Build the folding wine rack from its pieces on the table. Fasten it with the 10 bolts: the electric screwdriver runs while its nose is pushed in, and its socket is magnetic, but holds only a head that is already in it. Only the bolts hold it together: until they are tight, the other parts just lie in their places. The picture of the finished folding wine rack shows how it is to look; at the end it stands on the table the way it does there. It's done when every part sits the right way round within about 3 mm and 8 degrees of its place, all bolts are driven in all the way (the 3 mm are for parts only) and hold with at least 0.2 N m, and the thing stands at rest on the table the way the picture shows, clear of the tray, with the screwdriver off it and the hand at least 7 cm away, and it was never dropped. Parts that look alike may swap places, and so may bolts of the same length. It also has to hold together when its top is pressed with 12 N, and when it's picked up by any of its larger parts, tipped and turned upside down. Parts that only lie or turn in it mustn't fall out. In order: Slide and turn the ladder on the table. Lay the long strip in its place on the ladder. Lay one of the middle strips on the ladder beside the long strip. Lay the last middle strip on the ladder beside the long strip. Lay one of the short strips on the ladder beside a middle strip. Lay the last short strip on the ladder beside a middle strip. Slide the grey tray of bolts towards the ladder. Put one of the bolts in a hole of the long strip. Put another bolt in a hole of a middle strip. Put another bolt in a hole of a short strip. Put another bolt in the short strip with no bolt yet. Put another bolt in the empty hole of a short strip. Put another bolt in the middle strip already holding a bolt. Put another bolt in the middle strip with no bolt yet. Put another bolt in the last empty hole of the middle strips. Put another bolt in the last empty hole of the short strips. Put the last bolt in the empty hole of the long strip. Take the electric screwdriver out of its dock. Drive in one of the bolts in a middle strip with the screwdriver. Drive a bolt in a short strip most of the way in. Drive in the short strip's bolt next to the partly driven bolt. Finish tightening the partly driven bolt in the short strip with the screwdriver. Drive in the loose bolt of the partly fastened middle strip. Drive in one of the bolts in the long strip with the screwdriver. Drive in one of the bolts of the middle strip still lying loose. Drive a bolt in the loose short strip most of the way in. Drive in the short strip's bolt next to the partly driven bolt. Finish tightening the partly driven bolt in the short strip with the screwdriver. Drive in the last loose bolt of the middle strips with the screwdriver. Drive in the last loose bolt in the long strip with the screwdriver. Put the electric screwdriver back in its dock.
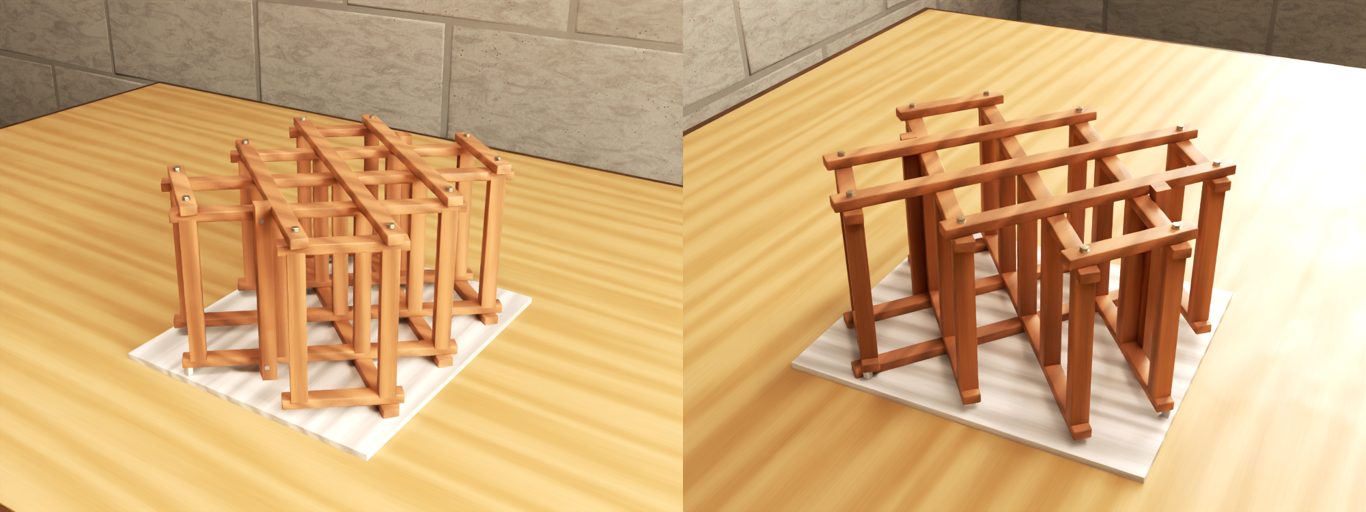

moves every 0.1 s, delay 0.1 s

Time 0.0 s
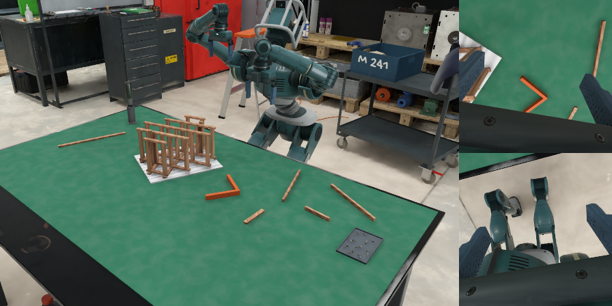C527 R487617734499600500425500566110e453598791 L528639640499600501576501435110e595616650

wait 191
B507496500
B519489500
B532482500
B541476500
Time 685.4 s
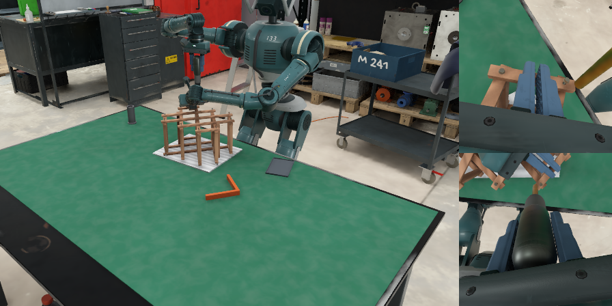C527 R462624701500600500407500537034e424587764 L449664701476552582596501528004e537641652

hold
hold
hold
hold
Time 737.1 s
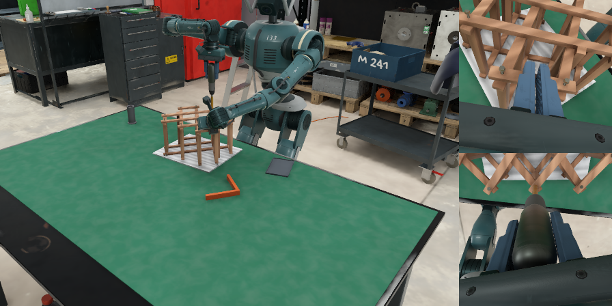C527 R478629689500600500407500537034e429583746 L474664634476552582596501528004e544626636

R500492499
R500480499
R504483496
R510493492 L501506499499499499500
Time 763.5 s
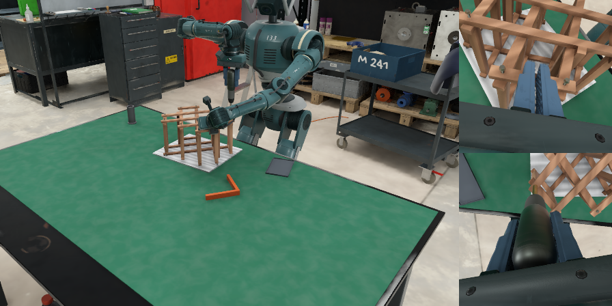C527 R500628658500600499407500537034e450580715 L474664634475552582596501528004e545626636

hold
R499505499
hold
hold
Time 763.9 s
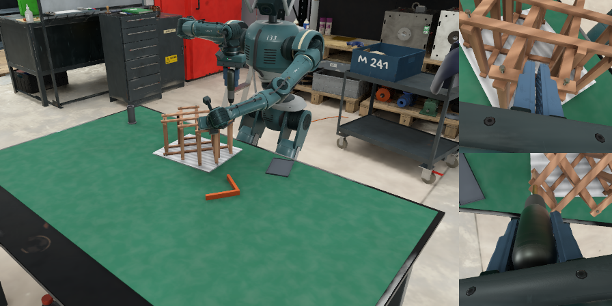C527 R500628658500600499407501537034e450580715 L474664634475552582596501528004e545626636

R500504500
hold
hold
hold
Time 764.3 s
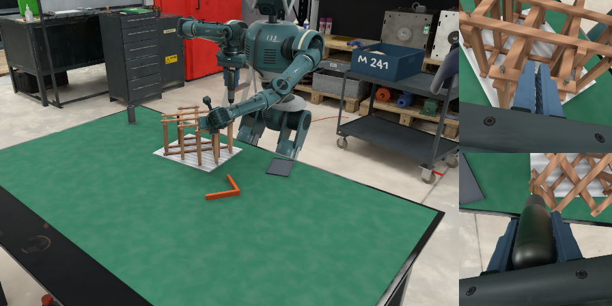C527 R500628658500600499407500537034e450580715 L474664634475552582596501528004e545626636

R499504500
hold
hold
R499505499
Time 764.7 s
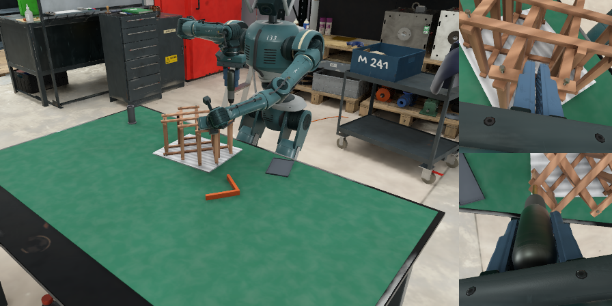C527 R500628658500600499407501537034e450580715 L474664634475552582596501528004e545626636

hold
hold
hold
hold
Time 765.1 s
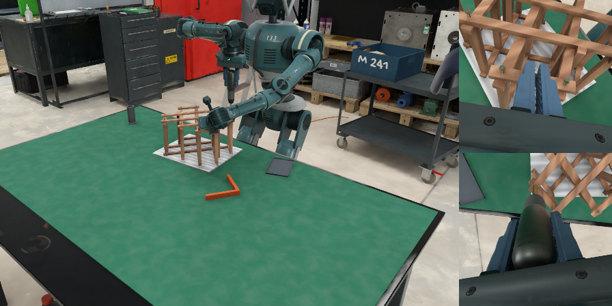C527 R500628658500600499407501537034e450580715 L474664634475552582596501528004e545626636

hold
R500505500
hold
hold
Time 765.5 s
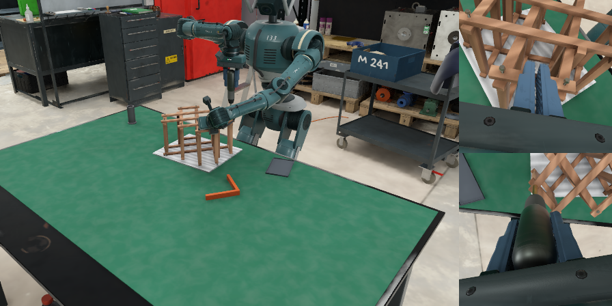C527 R500628658500600499407501537034e450580715 L474664634475552582596501528004e545626636

hold
hold
hold
hold
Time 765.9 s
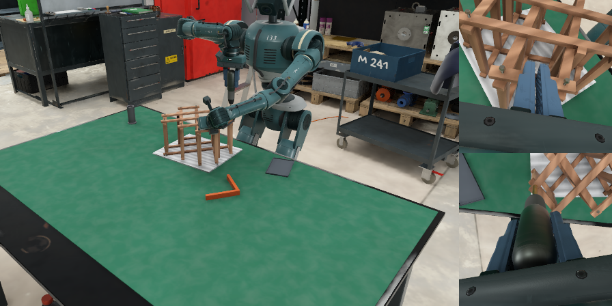C527 R500628658500600499407500537034e450580715 L474664634475552582596501528004e545626636

R499505499
hold
hold
hold
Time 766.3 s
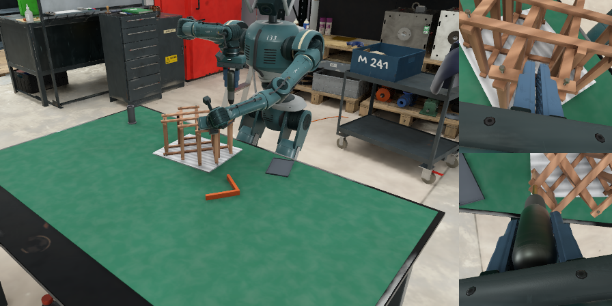C527 R500629658500600499407501537034e450581715 L474664634475552582596501528004e545626636

hold
hold
hold
hold
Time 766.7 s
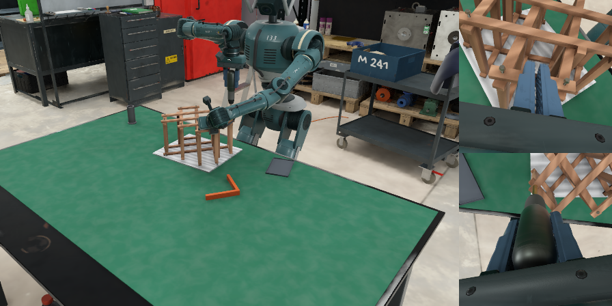C527 R500629658500600499407500536034e450581715 L474664634475552582596501528004e545626636

hold
hold
hold
hold
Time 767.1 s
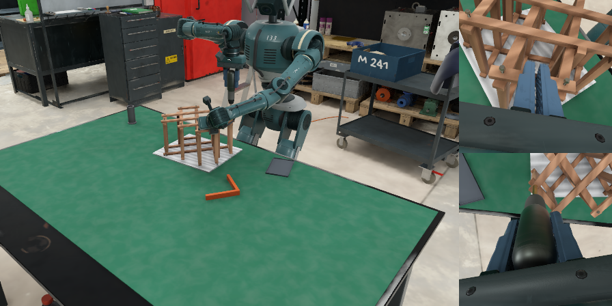C527 R500629658500600499407501537034e450581715 L474664634475552582596501528004e545626636

hold
hold
R499501500
R499490500
R499481499e503488502
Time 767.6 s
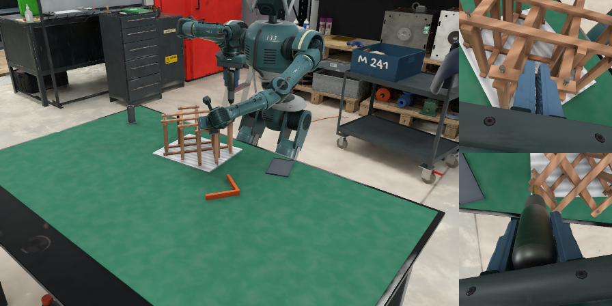C527 R500627658500600499407501536034e450580715 L474664634475552582596501528004e545626636

R497483495
R494494489
R489500480 L500506500
R485500474
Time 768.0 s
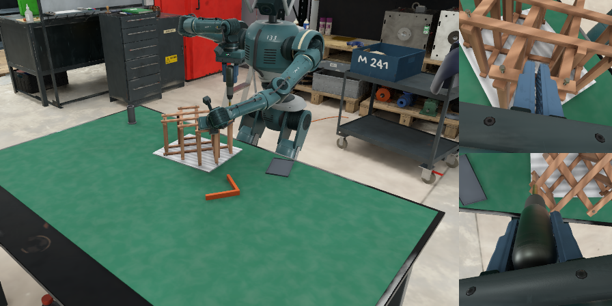C527 R498623654500600500407500537034e451578714 L474664634475552582596501528004e545626636

R484500471
R484500470
R484500469
R485499472
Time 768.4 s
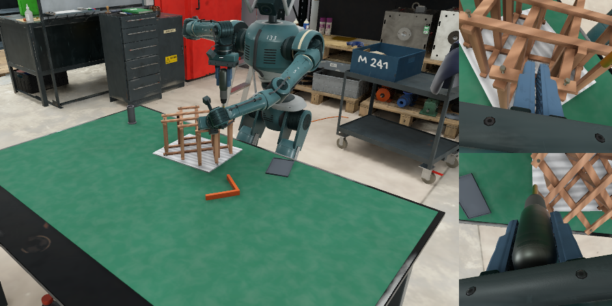C527 R490623640500600500407500537034e459580708 L474664634475552582596501528004e545626636

R489499479
R493500487
R497500494
hold
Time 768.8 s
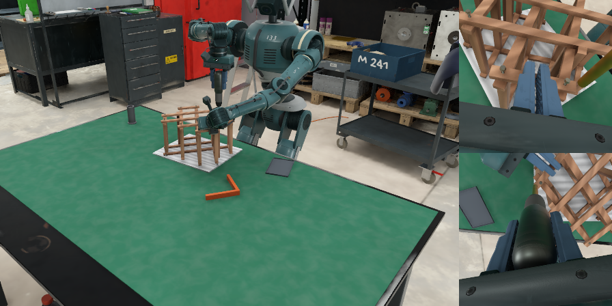C527 R487623634500600500407500537034e463581704 L474664634475552582596501528004e545626636

hold
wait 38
R499500500
R497500500
R496501500
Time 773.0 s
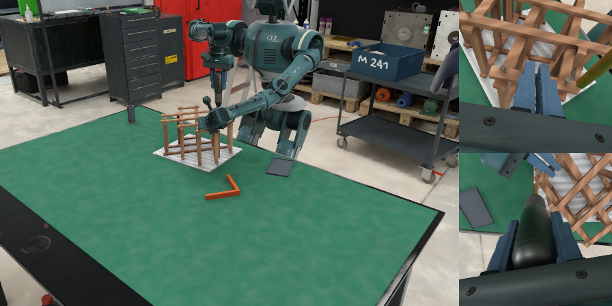C527 R487623634500600499407500537034e463581705 L474664634475552582596501528004e545626636

R495502501
R495502502e496497503
R495502502
R497502501
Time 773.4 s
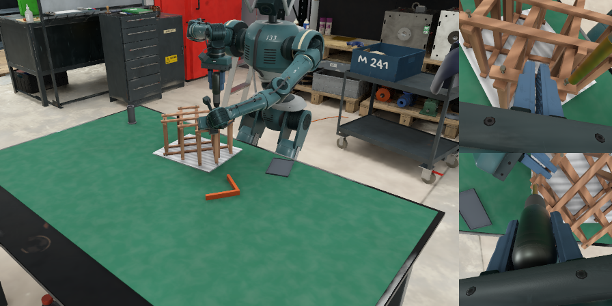C527 R485624635500600500407500537034e462581705 L474664634475552582596501528004e545626636

R498502500
R498502499
R499502499
R500503499
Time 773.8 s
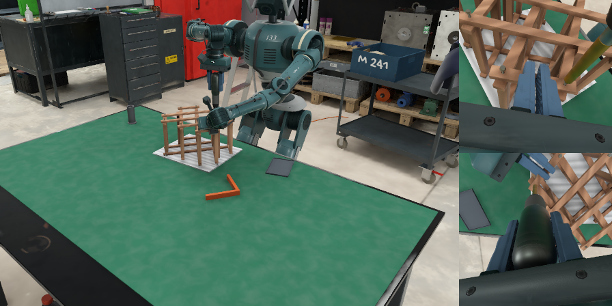C527 R484625635500600499407500537034e461581706 L474664634475552582596501528004e545626636

R500502500
R499502500
R499503499
R500504498
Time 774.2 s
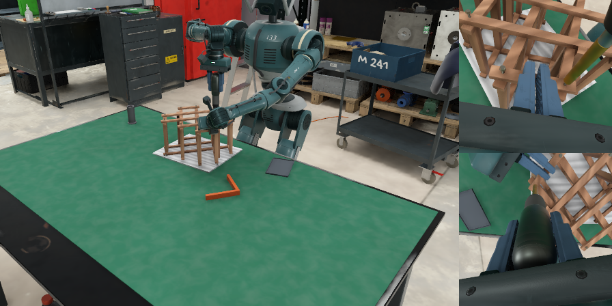C527 R484626635500600500407500537034e461582706 L474664634475552582596501528004e545626636

R500504498
R500504498
R500505498
hold
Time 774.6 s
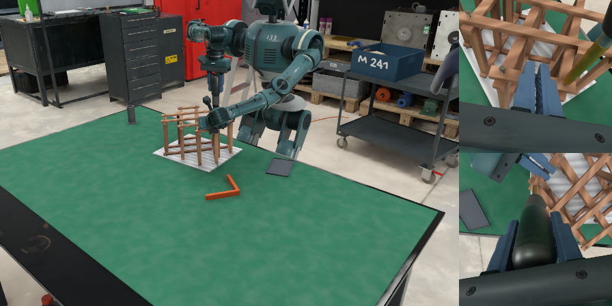C527 R484626635500600500407500537034e461582705 L474664634475552582596501528004e545626636

hold
R499505498
R499504499
hold
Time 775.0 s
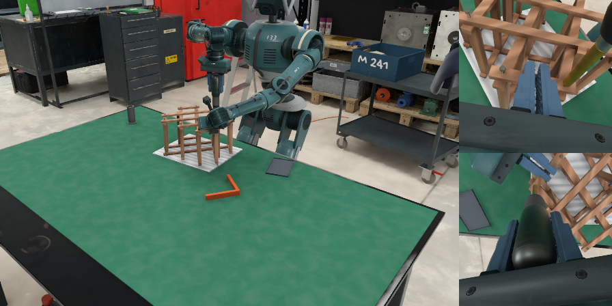C527 R484627634500600500407500537034e461582706 L474664634475552582596501528004e545626636

hold
R499504499
hold
hold
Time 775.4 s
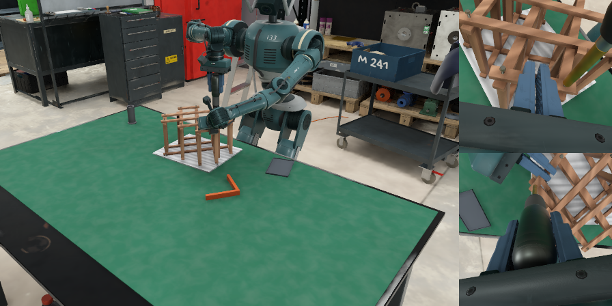C527 R484627634500600499407500537034e461582706 L474664634475552582596501528004e545626636

hold
hold
hold
R499504499
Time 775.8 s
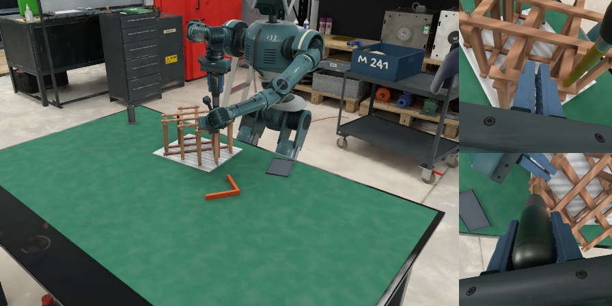C527 R484627634500600499407500537034e461582706 L474664634475552582596501528004e545626636

hold
hold
hold
hold
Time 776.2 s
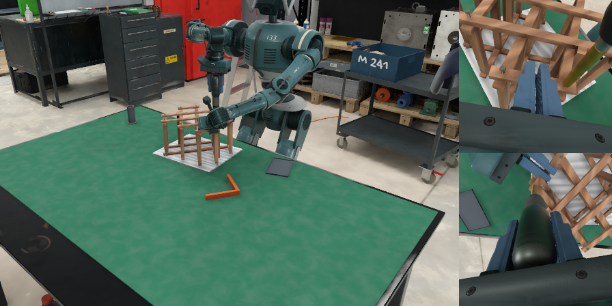C527 R484627634500600499407501537034e461582706 L474664634475552582596501528004e545626636

hold
hold
hold
hold
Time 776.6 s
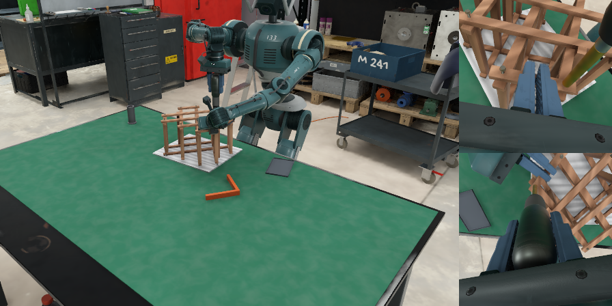C527 R484627634500600499407501537034e461583706 L474664634475552582596501528004e545626636

hold
hold
hold
hold
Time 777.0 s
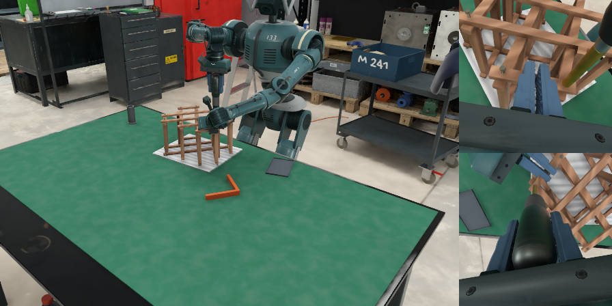C527 R484627634500600499407500537034e461583706 L474664634475552582596501528004e545626636

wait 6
R500504499
hold
hold
R499504499
hold
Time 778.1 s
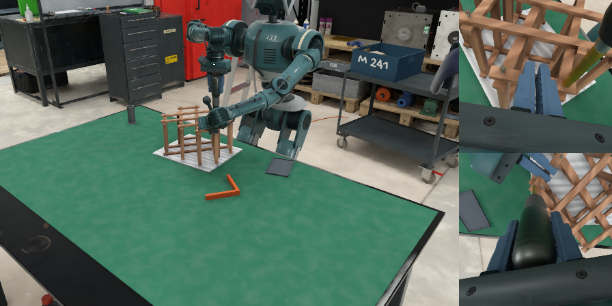C527 R484627634500600499407500537034e461583706 L474664634475552582596501528004e545626636

hold
hold
hold
R499504499
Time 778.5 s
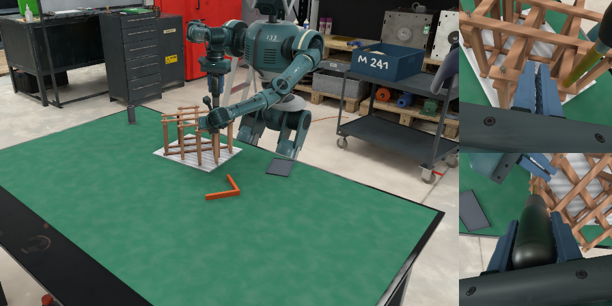C527 R484627634500600499407500537034e461583706 L474664634475552582596501528004e545626636

hold
R499505499
hold
hold
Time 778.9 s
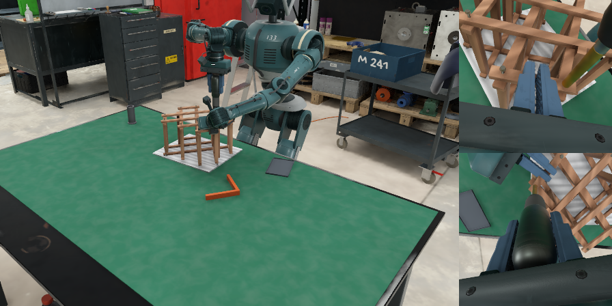C527 R484628634500600499407500537034e461583706 L474664634475552582596501528004e545626636

hold
hold
hold
hold
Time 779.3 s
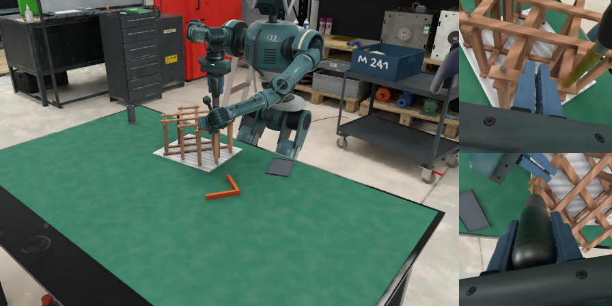C527 R484628634500600500407500537034e461583706 L474664634475552582596501528004e545626636

hold
hold
hold
hold
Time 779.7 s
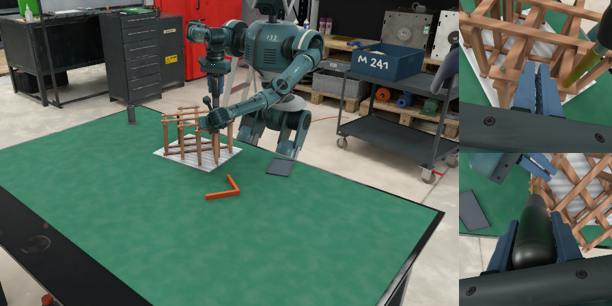C527 R484628634500600500407500537034e461583706 L474664634475552582596501528004e545626636

hold
hold
hold
hold
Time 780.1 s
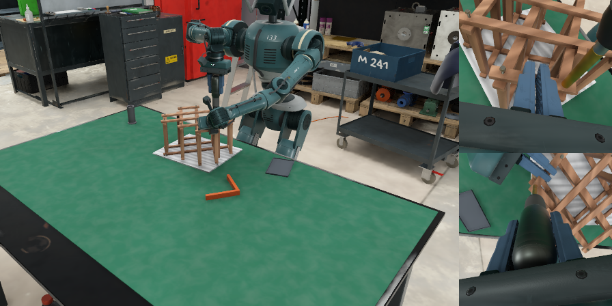C527 R484628634500600500407500537034e461583706 L474664634475552582596501528004e545626636

hold
hold
hold
hold
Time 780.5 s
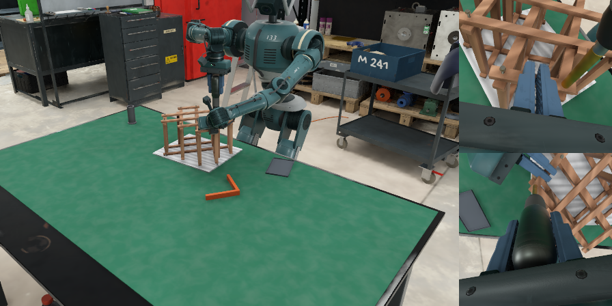C527 R484628634500600500407500537034e461583706 L474664634475552582596501528004e545626636

hold
R499502499
R499501499
R499499499
R500497500
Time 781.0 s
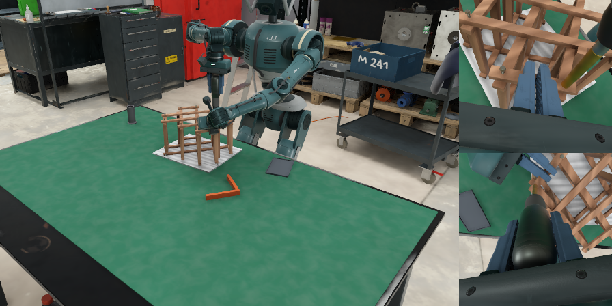C527 R484627634500600500407500537034e461583706 L474664634475552582596501528004e545626636

R500492500
R500484499
R497482500
R492487502
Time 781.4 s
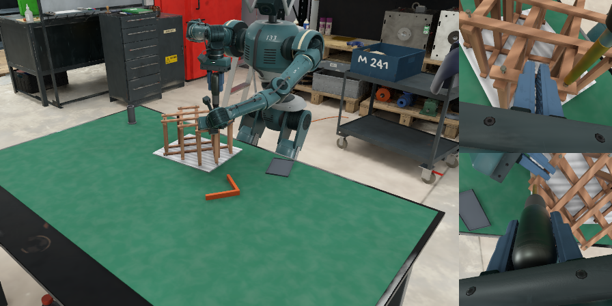C527 R484623634500600499407500537034e462580706 L474664634475552582596501528004e545626636

R483491502
R473491501
R468495498
R467504492
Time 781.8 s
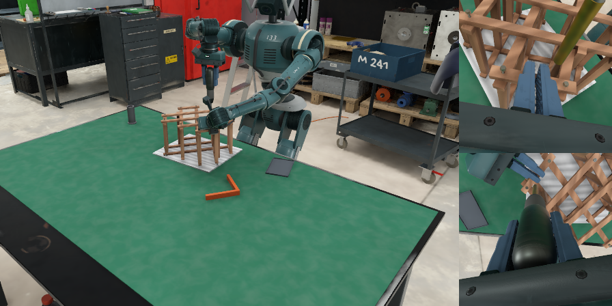C527 R475619635500600499407500537034e459580707 L474664634475552582596501528004e545626636

R471511488
R479511489
R488507492
hold
